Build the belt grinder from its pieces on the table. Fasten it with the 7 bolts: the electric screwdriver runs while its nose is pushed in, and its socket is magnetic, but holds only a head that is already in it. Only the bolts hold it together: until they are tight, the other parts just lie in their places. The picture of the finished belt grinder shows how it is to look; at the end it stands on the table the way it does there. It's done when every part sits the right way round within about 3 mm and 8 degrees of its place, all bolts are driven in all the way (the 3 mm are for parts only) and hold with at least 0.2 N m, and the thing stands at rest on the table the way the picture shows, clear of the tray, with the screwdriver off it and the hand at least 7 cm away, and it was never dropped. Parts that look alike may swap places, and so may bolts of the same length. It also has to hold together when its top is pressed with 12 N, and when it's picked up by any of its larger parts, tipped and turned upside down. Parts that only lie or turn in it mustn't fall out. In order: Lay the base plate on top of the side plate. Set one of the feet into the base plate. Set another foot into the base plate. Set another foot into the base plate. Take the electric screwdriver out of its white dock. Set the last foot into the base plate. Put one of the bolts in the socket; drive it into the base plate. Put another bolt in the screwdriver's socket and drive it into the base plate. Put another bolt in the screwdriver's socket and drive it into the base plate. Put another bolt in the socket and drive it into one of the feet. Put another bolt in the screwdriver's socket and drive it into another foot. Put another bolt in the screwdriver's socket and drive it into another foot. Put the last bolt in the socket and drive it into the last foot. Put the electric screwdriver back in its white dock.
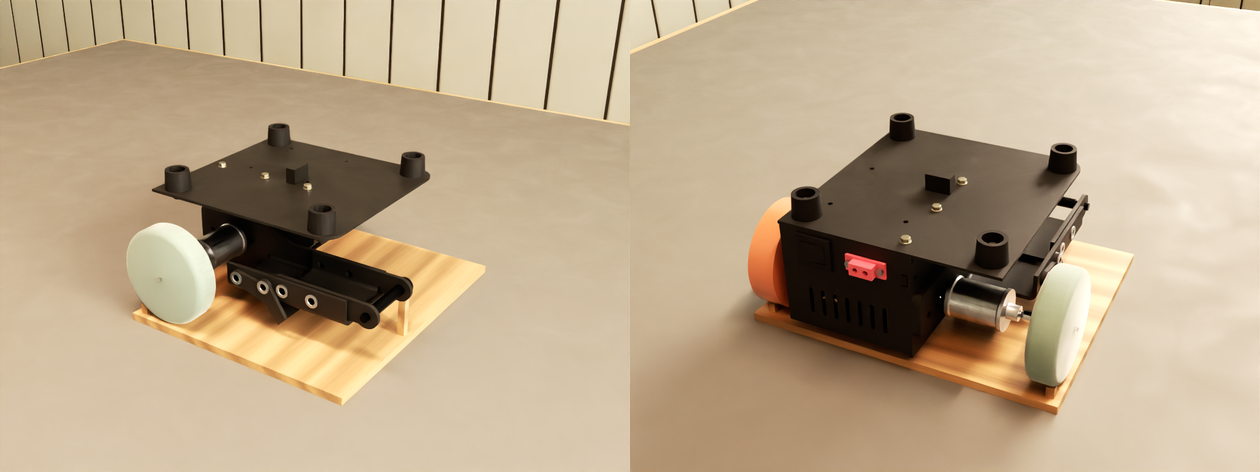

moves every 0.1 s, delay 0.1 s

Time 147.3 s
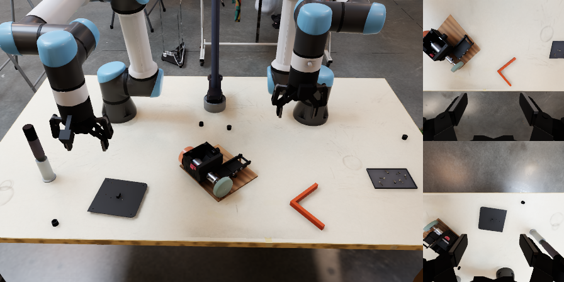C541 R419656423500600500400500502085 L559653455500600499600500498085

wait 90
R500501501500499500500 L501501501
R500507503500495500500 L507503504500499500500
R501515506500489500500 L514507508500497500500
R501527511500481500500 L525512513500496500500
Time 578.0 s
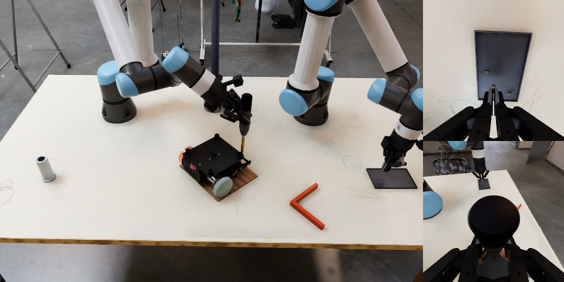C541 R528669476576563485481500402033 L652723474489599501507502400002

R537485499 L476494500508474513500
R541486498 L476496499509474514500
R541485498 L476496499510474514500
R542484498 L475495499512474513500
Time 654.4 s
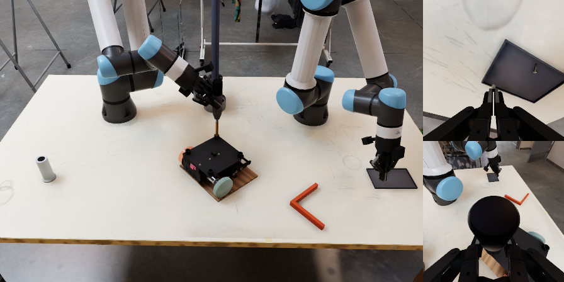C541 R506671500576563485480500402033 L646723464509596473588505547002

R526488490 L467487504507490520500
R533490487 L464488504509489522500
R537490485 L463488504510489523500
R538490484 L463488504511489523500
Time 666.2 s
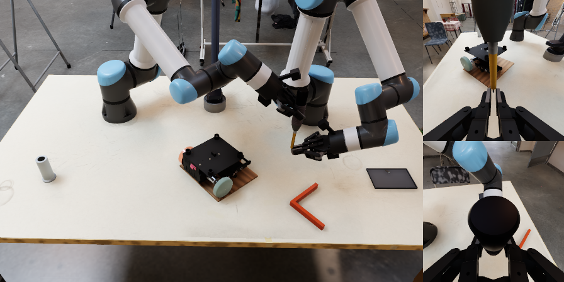C541 R568663474576563485481499402033 L570702474410541517519501598008

R498494500 L510501498
R492492498 L517501497
R484492495 L522501496502499499500
R472495492 L526501497506498497500
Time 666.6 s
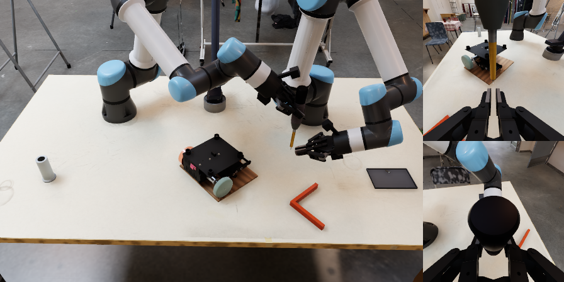C541 R567661474576563484480499402033 L574702473410541517519501598008

R463498489 L528503498511496493500
R458501488 L530505500517493489500
R456502488 L531506502522491486500
R456502488 L531507503524489485500
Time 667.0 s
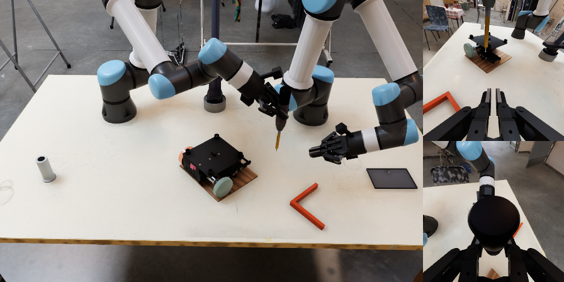C541 R552660469577562484480499402033 L587703472413546518511483598008

R456501488 L531507503524487484500
R456501487 L531507504523487483500
R456501487 L531507504522486483500
R456502487 L531507504522485483500
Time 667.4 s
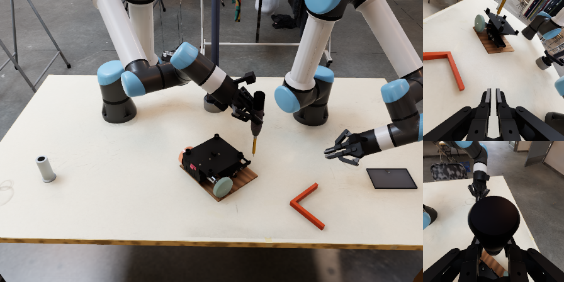C541 R533661464577562484480499402033 L600706473421558521486450586008

R457502488 L531507504521484482500
R457501487 L532507504521483482500
R458501487 L530507504520483482500
R463502489 L531508504519483482500
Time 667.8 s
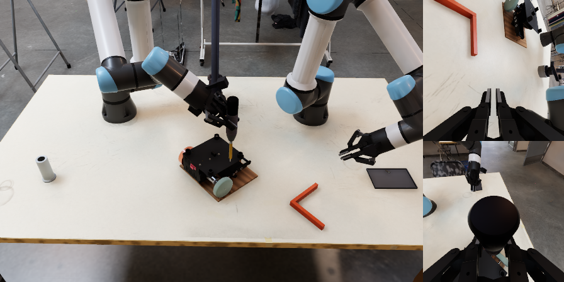C541 R513662459577562484480499402033 L614709475432569523453434559008

R471502492 L531508504518482482500
R482503495 L532508503517481481500
R492503498 L532508503517480481500
R497503499 L532507503516479481500
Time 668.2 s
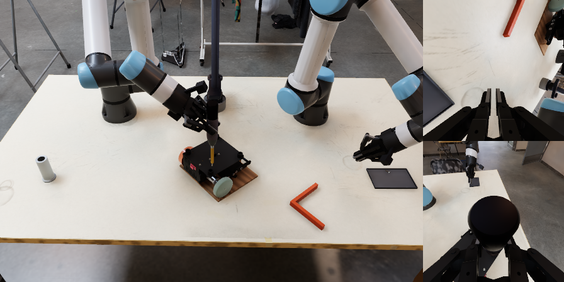C541 R501663455577562485481500402033 L628713477444579527424439523008

R499503500 L531507503515479480500
R500502500 L531507503513479480500
L532507504512479481500
L532507504512478481500
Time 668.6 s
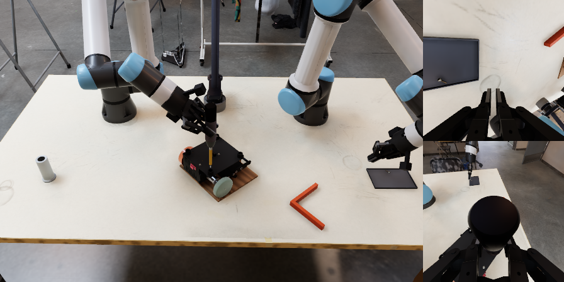C541 R500664455576563485481500402033 L642716478458586529409462484008

L530507503511478480500
L526508502508481482500
L521509502506485486500
L513511502503491491500
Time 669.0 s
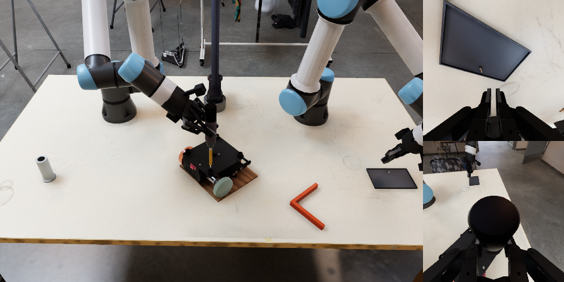C541 R500664455576563485481500402033 L655719480472590532413491451008

L505512501501496495500
L501510500
L500507500
L500503500500500500500
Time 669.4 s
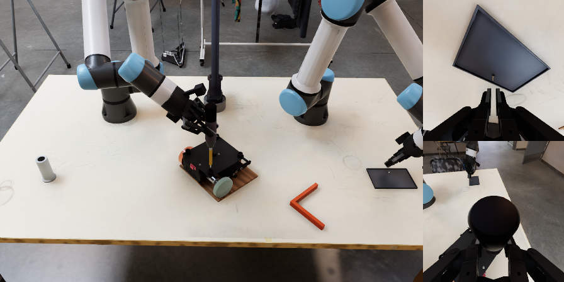C541 R500664455576563485481500402033 L659724480477592533418499443008

hold
hold
hold
hold
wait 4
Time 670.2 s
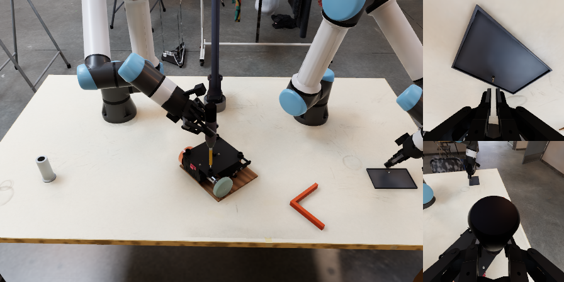C541 R500664455576563485481500402033 L659724480477592533418499443008

hold
hold
hold
hold
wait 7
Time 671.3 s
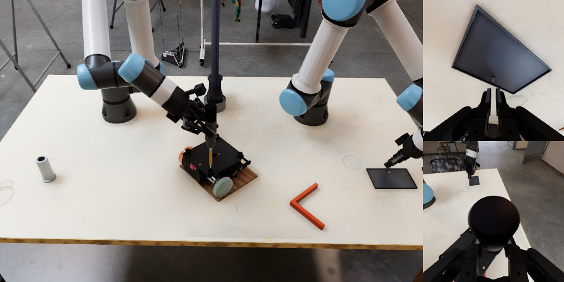C541 R500664455576563485481500402033 L659724480477592533418499443008

hold
hold
hold
hold
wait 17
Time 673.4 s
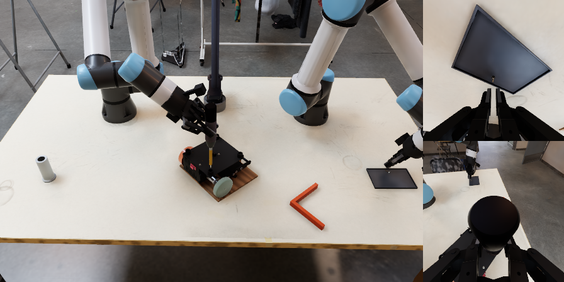C541 R500664455576563485481500402033 L659724480477592533418499443008

hold
hold
hold
hold
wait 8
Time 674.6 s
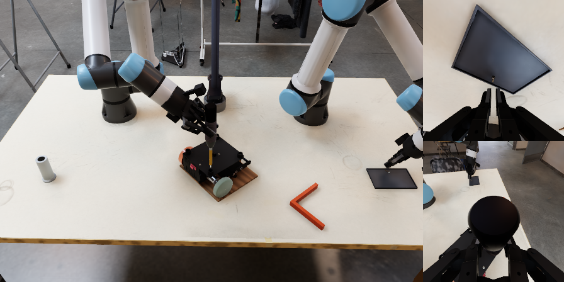C541 R500664455576563485481500402033 L659724480477592533418499443008

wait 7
L500501500
L500502500500501500500
L499504501500502500500
L499505501500503500500
